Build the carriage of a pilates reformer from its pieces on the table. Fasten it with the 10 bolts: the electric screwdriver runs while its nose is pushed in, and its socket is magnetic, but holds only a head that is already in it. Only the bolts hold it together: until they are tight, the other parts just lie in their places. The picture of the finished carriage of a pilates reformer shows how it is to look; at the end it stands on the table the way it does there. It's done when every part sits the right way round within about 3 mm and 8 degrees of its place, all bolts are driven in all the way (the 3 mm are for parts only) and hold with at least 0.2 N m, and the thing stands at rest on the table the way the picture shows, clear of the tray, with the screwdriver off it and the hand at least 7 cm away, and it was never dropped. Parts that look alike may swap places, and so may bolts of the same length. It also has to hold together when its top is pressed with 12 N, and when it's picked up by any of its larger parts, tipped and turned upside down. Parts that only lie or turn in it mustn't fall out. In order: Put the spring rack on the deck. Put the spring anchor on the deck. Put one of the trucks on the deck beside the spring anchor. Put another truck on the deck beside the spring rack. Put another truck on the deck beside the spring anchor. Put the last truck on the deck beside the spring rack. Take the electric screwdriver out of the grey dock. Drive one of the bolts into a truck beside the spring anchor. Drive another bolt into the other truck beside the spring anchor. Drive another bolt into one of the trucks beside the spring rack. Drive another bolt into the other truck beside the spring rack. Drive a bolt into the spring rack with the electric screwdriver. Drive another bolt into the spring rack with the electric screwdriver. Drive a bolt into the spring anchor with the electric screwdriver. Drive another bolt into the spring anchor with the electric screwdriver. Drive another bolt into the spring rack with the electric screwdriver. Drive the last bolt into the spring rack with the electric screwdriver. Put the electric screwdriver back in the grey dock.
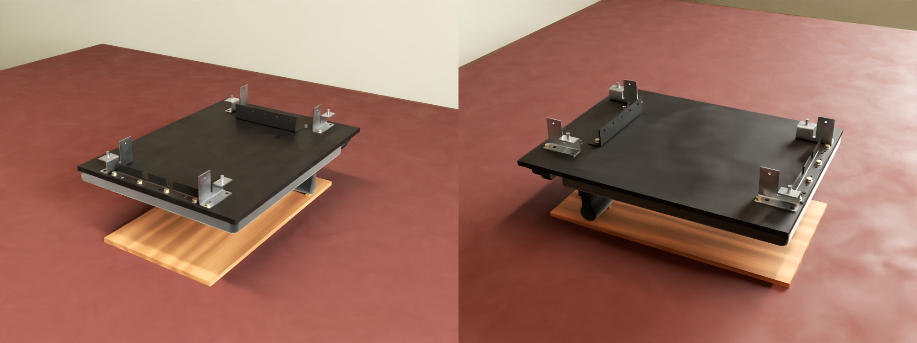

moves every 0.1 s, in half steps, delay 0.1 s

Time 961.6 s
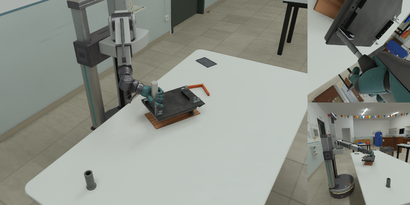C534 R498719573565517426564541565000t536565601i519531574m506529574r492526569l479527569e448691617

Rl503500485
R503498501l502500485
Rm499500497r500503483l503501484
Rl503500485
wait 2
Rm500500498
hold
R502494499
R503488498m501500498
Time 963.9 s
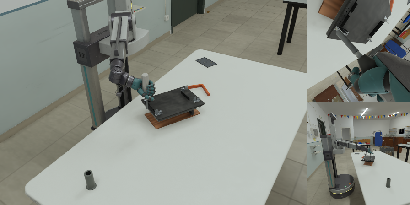C534 R487707571565516426563542565000t537565602i519531574m506529574r491526569l479527569e438681616

Rl503501484
hold
hold
Rm500500497
hold
hold
Ri501499490m500500498
hold
hold
hold
Rr501503483
Rt497507495
hold
hold
hold
hold
Rt498506497
Rr500503483
hold
hold
hold
hold
hold
hold
Rm500501498
hold
Ri500500490
hold
Rm500500498
Rt497506497
hold
Rr499502483
Rm500499498
Ri501499490
Rl504501484
hold
hold
Rr500503484
hold
hold
hold
Rt498506496
Rl503500485
hold
hold
Rl504501484
Rr501503484l503501484
hold
hold
hold
Ri500498490
hold
hold
Rr500503484
hold
hold
Rm500500497
hold
Ri501499490
hold
hold
hold
hold
hold
hold
Rm501500498r499503484
hold
hold
hold
Rm500500498
Rt497505497
Rr500503484
hold
hold
hold
hold
Rl504501484
Rm499500498
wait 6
Rm501499498r501503484
hold
hold
Rt498506497l503501484
Rm500500498
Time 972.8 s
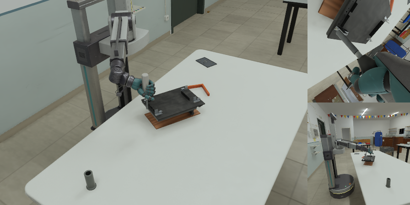C534 R487707571565516426563542565000t537565602i519531574m506529574r492526569l479527569e438681616

Ri500499491r500503484
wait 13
Rm500501498
Rr499503484
hold
hold
Rt497507496
Rm500500498
Ri501499490r500503484
hold
hold
Rm500499498l503501484
hold
hold
hold
hold
hold
hold
hold
hold
Rr501503484
Rt498507495
hold
hold
Rl502500484
hold
Ri501499491m500500497r500503484
Rt498506497
hold
Rl503501484
hold
hold
Rm500500498l503501484
hold
Ri500499491
hold
hold
hold
R503498501
R513498506499498503500r499503484
R528496512500496504500
R547492521499492505500
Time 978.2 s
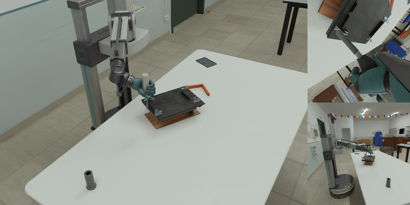C534 R488707572566516426563542565000t537565602i519531574m505529574r492526569l479527569e439681617

R562490531497490506500t497506496
R579490540497488506500
R588492548497486506500r500503484
R592496555495484507500t497506497l504501484
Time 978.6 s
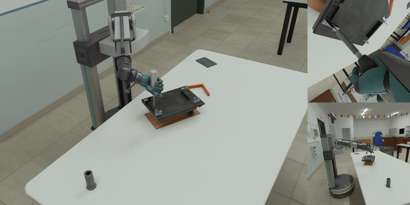C534 R500705578570517430557546568000t537565601i519531574m505529574r491526569l479527569e449678620

R590498559495482507500
R588498560495482507500
R587500563495484507500
R585502567495484507500
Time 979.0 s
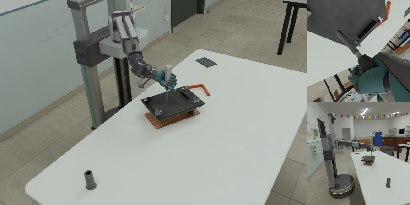C534 R520705591577518438546552572000t536565602i519531574m505529574r491526569l480527569e465677627

R581502569495482507500
R579502570495482507500
R577502573495482507500
R576504576495482507500
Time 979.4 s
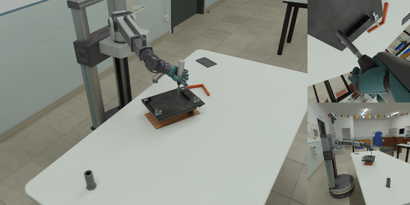C534 R538706605583519447535557574000t536565602i519531574m505529574r491526569l480527569e479676636

R573504578495482507500
R571506579495482507500
R568506581495482507500l503501484
R564508583495482507500
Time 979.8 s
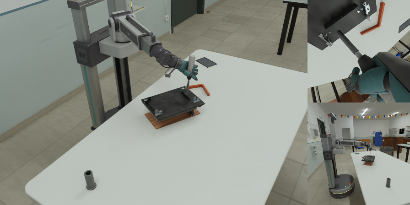C534 R554707622588520456523562575000t536565602i519531574m505529574r491526569l480527569e493675647

R563508586494482506500r501503484
R562510587494480506500
R557512587494480506500
R553512587494480506500
